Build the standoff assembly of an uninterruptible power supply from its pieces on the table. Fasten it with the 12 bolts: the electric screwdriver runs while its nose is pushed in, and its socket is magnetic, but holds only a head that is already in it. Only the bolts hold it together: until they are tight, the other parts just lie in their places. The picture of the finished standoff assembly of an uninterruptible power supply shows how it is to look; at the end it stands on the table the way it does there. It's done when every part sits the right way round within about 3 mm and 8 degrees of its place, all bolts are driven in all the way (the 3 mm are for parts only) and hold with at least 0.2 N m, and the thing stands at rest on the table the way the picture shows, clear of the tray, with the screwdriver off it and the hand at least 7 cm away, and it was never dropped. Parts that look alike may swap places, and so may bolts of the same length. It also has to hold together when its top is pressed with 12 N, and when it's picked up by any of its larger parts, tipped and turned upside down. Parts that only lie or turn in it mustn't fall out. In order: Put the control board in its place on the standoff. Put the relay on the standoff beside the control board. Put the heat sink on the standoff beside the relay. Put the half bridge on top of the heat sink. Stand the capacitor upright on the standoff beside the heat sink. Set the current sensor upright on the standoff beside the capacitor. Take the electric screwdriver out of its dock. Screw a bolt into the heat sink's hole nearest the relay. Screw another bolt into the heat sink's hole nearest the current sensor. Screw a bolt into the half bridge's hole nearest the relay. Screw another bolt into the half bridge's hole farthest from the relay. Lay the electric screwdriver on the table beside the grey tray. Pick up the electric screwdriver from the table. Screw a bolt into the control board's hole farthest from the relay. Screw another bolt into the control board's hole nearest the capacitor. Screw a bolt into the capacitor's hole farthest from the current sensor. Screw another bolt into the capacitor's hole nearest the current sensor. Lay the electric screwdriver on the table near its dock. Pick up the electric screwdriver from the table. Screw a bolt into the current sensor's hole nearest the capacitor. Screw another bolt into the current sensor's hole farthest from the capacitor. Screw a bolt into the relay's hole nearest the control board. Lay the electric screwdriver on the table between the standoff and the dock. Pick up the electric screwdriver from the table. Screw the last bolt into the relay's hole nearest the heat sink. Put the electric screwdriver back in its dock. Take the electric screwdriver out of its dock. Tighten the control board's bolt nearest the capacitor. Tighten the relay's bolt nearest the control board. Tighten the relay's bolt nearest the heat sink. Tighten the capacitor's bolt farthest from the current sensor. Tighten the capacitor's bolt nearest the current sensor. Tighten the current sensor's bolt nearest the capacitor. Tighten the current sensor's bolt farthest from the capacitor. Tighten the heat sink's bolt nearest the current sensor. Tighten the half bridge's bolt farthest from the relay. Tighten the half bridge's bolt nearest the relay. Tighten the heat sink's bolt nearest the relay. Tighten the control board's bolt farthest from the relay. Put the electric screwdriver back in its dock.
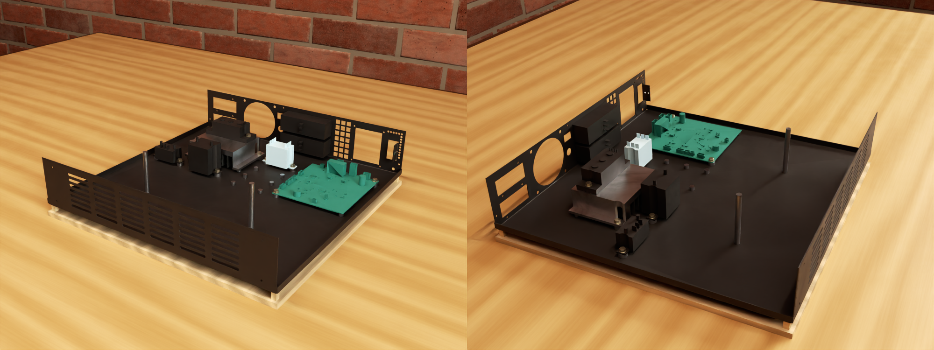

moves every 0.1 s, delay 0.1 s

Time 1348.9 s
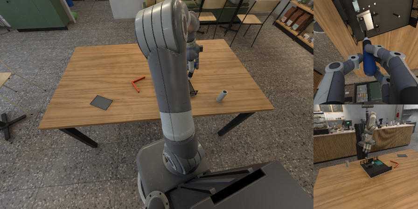C557 R560636412530595502519492598025t500483675i530505673m500531680r470506674e504538325 E478557

hold
R500501500
hold
hold
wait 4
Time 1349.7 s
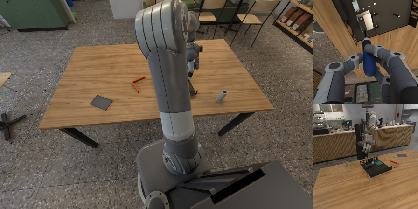C557 R560636412530595502519492598025t500483675i530505673m500531680r470506674e504538325 E478557

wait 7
R500502500
hold
R500503500
R500503500
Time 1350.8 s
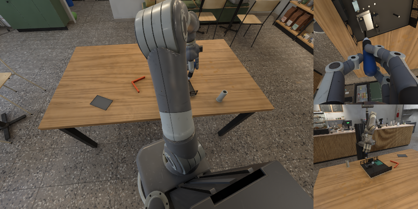C557 R560636412530595502519492598025t500483675i530505673m500531680r470506674e504538325 E478557

R500503500
R500503500
hold
R500503500
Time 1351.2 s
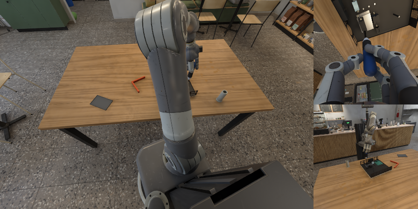C557 R559637412530595502519492598025t500483675i530505673m500532680r470506674e504538325 E478557

hold
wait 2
R501503500
hold
hold
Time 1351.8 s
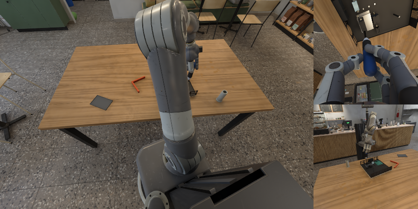C557 R560637413530595502519492598025t500483675i530505673m500532680r470506674e504539325 E478557

hold
hold
hold
hold
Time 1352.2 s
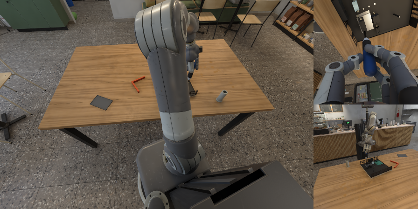C557 R560637413530595502519492598025t500483675i530505673m500532680r470506674e504539325 E478557

R500503500
hold
hold
hold
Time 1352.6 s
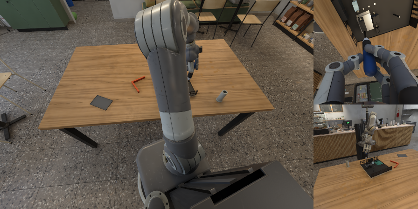C557 R560637413530595502519492598025t500483675i530505673m500532680r470506674e504539326 E478557

hold
R500503499
hold
hold
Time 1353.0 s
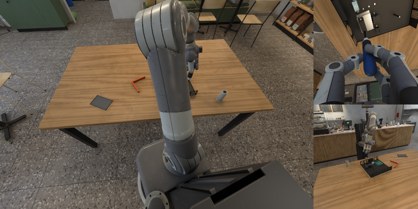C557 R560638412530595502519492598025t500483675i530505673m500532680r470506674e504539325 E478557

hold
hold
hold
R500503500
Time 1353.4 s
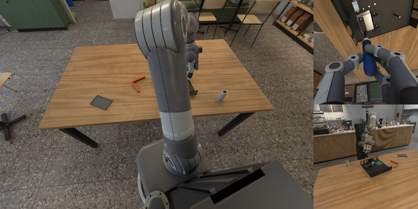C557 R560638412530595502519492598025t500483675i530505673m500532680r470506674e504539325 E478557

hold
R500503499
R500503499
hold
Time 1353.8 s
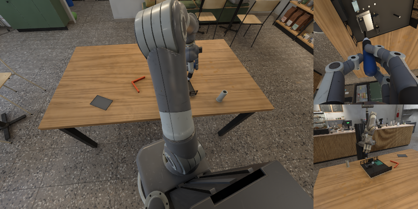C557 R559638412530595502519492598025t500483675i530505673m500532680r470506674e503539325 E478557

R500503500
hold
hold
hold
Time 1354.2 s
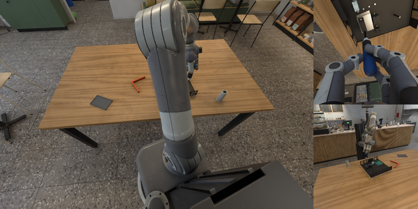C557 R559638412530595502519492598025t500483675i530505673m500532680r470506674e503539326 E478557

hold
R501503500
R500504500
hold
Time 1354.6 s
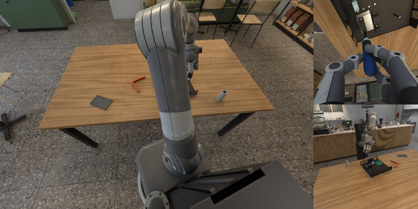C557 R560638413530595502519492598025t500483675i530505673m500532680r470506674e503539326 E478557

Rt500517493
hold
hold
hold
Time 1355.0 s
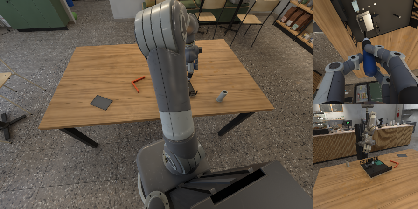C557 R559638413530595502519492598025t500483675i530505673m500532680r470506674e503539326 E478557

hold
hold
hold
hold
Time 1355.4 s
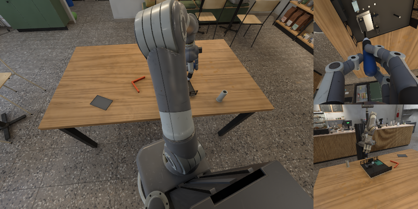C557 R559638413530595502519492598025t500483675i530505673m500532680r470506674e503539326 E478557

hold
hold
hold
hold
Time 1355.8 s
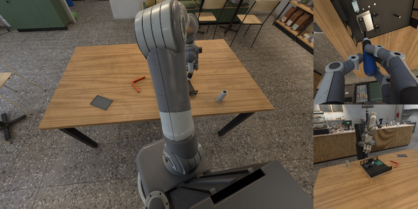C557 R559638413530595502519492598025t500483675i530505673m500532680r470506674e503539326 E478557

hold
hold
hold
hold
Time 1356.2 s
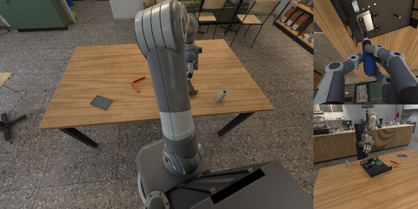C557 R559638413530595502519492598025t500483675i530505673m500532680r470506674e503539326 E478557

hold
hold
hold
hold
